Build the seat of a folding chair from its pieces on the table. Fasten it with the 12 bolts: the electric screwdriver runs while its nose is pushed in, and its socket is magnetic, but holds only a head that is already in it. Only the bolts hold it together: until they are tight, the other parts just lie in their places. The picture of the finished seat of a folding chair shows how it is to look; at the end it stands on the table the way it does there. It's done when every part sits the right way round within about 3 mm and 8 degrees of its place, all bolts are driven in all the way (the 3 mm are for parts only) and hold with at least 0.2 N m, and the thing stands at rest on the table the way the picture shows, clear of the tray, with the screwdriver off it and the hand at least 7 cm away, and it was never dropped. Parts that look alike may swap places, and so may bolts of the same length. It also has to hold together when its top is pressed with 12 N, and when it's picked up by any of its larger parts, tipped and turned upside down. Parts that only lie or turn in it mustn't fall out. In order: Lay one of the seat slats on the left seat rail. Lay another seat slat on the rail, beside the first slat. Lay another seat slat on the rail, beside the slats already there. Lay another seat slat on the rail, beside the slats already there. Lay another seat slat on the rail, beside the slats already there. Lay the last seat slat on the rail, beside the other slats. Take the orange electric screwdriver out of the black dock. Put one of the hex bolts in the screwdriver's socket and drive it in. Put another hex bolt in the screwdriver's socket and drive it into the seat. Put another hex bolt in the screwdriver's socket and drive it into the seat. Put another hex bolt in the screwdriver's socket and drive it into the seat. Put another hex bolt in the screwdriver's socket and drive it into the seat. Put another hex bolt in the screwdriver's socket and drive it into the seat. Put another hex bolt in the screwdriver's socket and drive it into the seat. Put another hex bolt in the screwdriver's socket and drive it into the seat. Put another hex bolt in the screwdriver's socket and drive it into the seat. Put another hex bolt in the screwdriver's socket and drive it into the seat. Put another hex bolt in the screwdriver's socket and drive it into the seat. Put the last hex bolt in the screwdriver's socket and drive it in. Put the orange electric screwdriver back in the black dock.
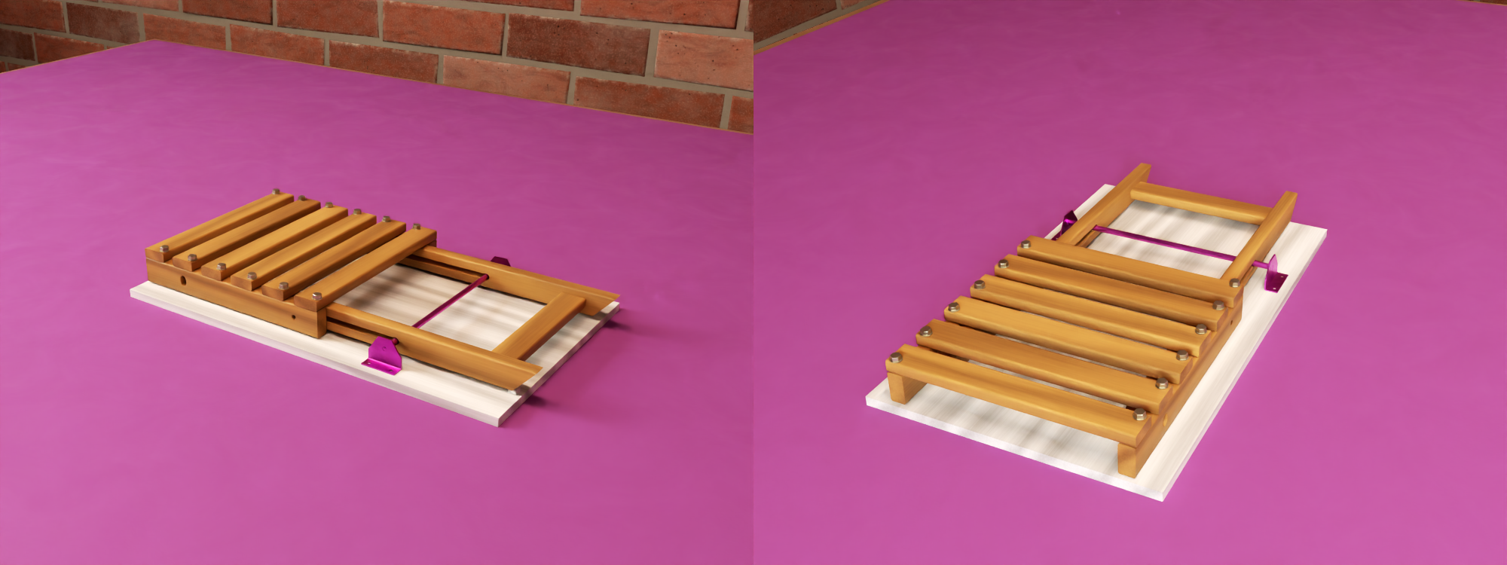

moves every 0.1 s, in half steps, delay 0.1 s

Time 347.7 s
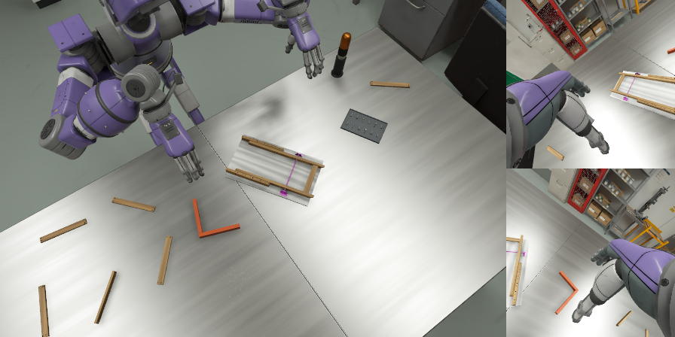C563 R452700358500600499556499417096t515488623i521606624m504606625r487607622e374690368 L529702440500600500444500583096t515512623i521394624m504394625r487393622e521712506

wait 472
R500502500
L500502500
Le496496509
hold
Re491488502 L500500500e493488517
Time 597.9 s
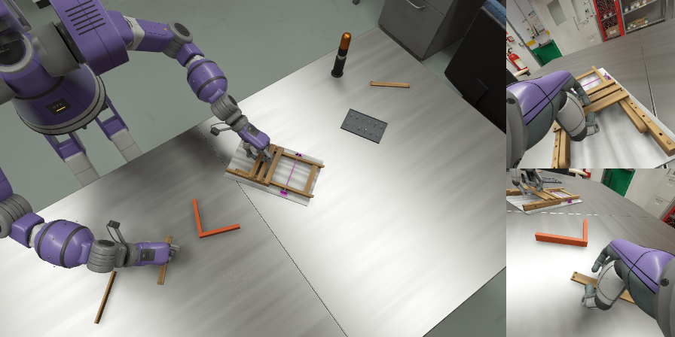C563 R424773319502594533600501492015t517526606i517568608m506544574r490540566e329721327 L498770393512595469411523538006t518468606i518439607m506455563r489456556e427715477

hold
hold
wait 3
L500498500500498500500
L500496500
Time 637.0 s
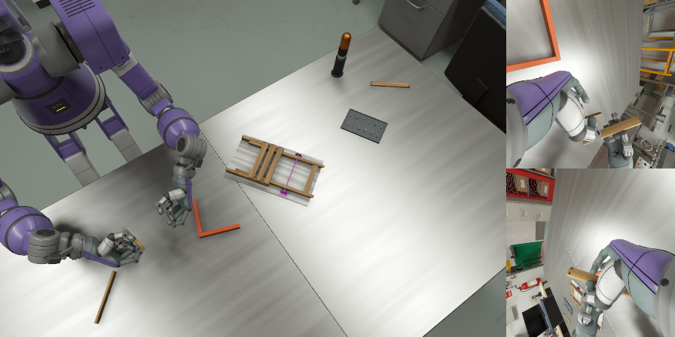C563 R418727312590491543530584454006t517533606i519562608m506545563r490543556e307733344 L427737325436487424469414540018t517476606i517430607m506456574r490460566e410738435

R496494499510508500500 L461492460e509498487
L471494468e514496488
L484498479
R502500500500500500500 L494498489
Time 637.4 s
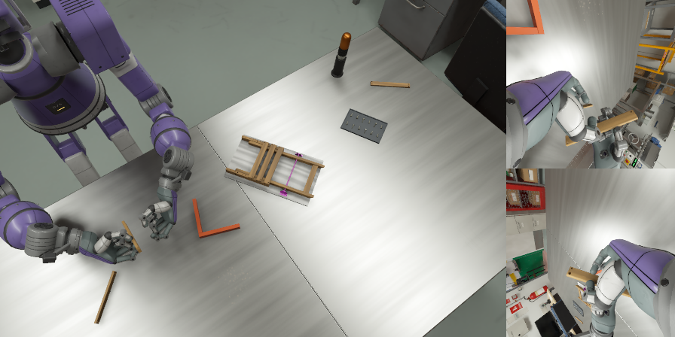C563 R418726311592488537528587458006t517533606i519562608m506545563r490543556e307733345 L419735317438483423472414542018t517476606i517430607m506456574r490460566e412738432

Rt502508496
hold
hold
hold
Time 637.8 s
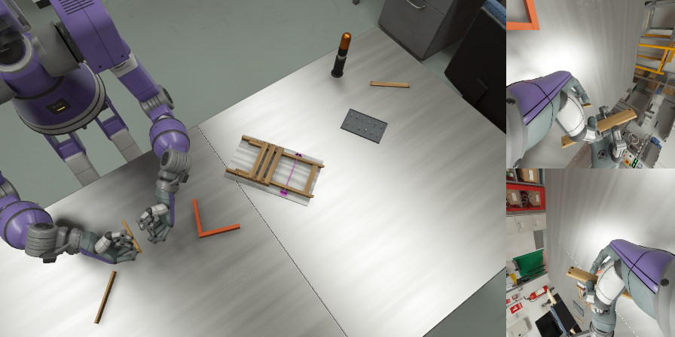C563 R418726311592488537528587458006t518532606i519562607m506545563r490543556e307733345 L419735316438483423472413542018t517476606i517430607m506456574r490460566e412738432

hold
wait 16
Rt500509496
hold
hold
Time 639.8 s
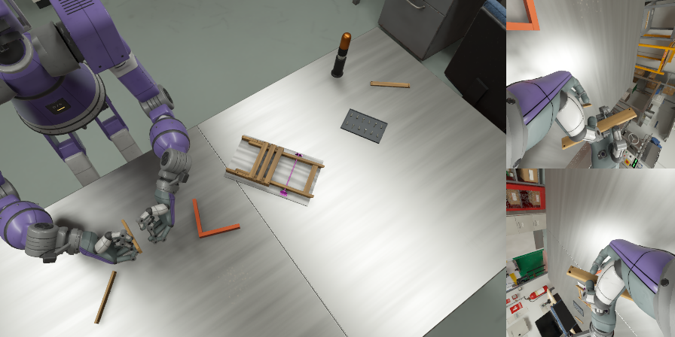C563 R418726311592488537528587458006t518533606i519562607m506545563r490543556e307733345 L419735316438483423472413542018t517476606i517430607m506456574r490460566e412738432

hold
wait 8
L498498500
L492492499502502500500
L484484499
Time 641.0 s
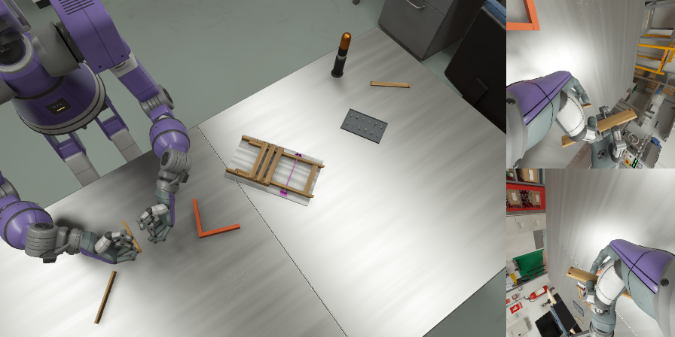C563 R418726311592488537528587458006t518533606i519562608m506545563r490543556e307733345 L418734316438483423472413541018t517476606i517430607m506456574r490460566e412738432

L476478499502502502500
L472478497504502503500
L476482489e510498492
L481488484500502500500
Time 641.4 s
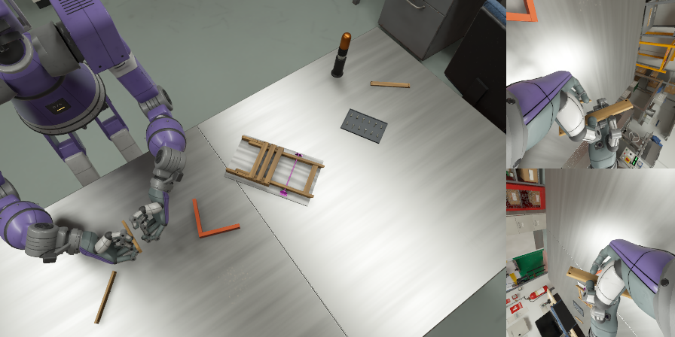C563 R418726311592488537528587458006t518533606i519562608m506545563r490543556e307733345 L414730316437484424474412540018t517476606i517430607m506456574r490460566e412738430

R500500500 L488494486
L492498490
Rt502509496
hold
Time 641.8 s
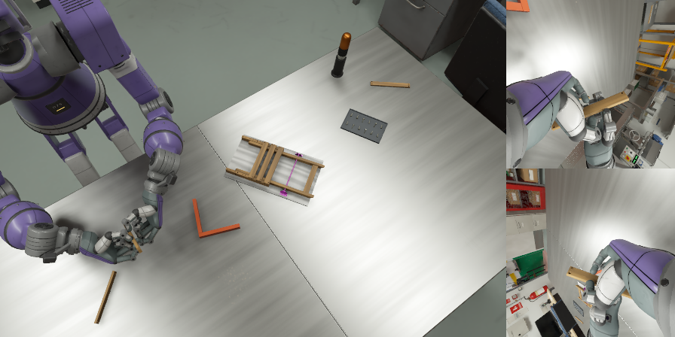C563 R418726311592488537528587458006t518533606i519562608m506545563r490543556e307733345 L411729313437483424474412541018t517476606i517430607m506456574r490460566e412738429

hold
Lt500496500i500502500
Lt500498500m500500499r500500499
Lt500497499i500503499m500500497r500500497
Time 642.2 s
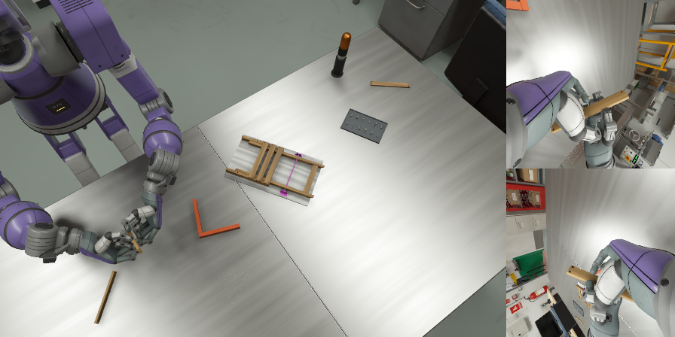C563 R418726311592488537528587458006t519533606i519562607m506545563r490543556e307733345 L411729313437483424474412541015t517474606i517431607m506456574r490460566e412738429

Lt501498499i501503499
Rt500508496 Lm500500497r500500497
Lt500498500i500502500m500500497r500500497
Lt500498500i500502500m500500497r500500497
